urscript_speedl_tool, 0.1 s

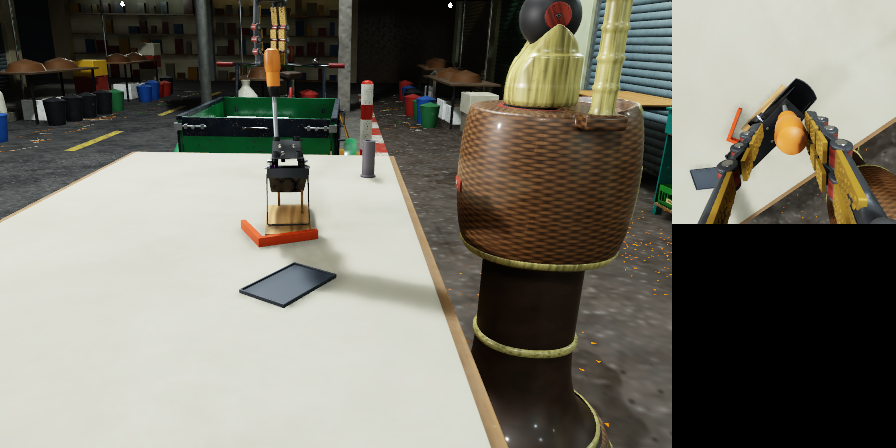R -153 34 1324, 1 100 1, 62 -1 78, 51. Base. Camera 400, 0 31 95, 100 -1 0

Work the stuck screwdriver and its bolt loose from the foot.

speedl(in_tool([0.004, -0.001, -0.004, -0.02, -0.02, 0.00]), a=5)
rq_move(116)
set_base([0.000, 0.000, 0.00])
